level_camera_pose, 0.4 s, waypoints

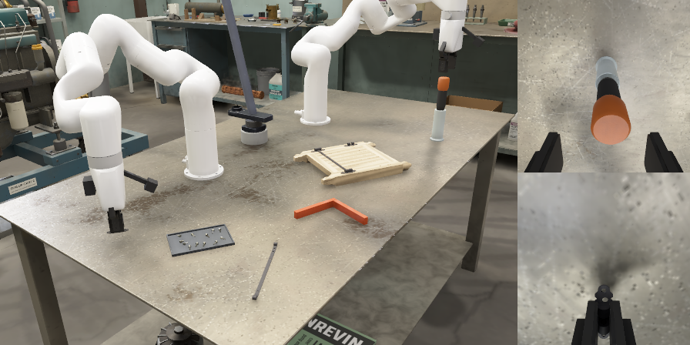R -359 543 999, 0 100 0, 23 0 -97, 9. L 637 325 1650, 0 100 0, -64 0 -77, 62. Camera 596, -1 39 92, 100 3 0
R410636500500600500523500403009 L659581662500600500436500423062

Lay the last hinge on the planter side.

R451628501500600500525500403000
